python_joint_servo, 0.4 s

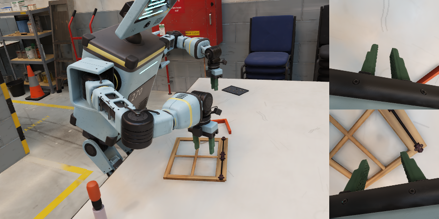R joints 105 38 -92 114 -101 86 2, 441 -144 103, 1 0 -100, 96 -28 1, 60. L joints 128 101 -115 127 -99 82 73, 312 473 112, -1 0 -100, 71 -70 -1, 24. Torso joints 417. Base. Camera 775 -1096 755, -41 81 -42, 91 41 -11
right.servo_j([1.836, 0.669, -1.600, 1.984, -1.766, 1.496, 0.040])
right.gripper.move(0.060)
left.servo_j([2.235, 1.756, -1.999, 2.209, -1.731, 1.426, 1.266])
left.gripper.move(0.024)
torso.move(0.417)
base.move(0.000, 0.000, 0.000)

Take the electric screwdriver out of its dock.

right.servo_j([1.868, 0.951, -1.553, 2.187, -1.702, 1.536, 0.425])
left.servo_j([2.232, 1.753, -2.004, 2.206, -1.734, 1.421, 1.267])
torso.move(0.418)
